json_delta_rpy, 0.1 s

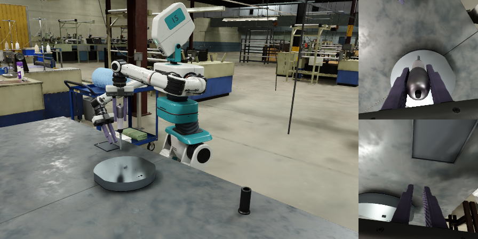R 450 -18 830, -16 62 -77, -97 -25 0, 22. L 471 185 1019, 1 0 -100, -98 19 -1, 36. Base. Camera 921 1537 1409, -49 -83 -27, -87 50 3

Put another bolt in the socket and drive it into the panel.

{"right": {"position": {"x": 7.1, "y": -23.5, "z": -1.8}, "rotation": {"roll": -8.2, "pitch": -2.0, "yaw": -1.1}, "grip": 0.14}, "left": {"position": {"x": 12.4, "y": 18.0, "z": -2.0}, "grip": 0.00}}
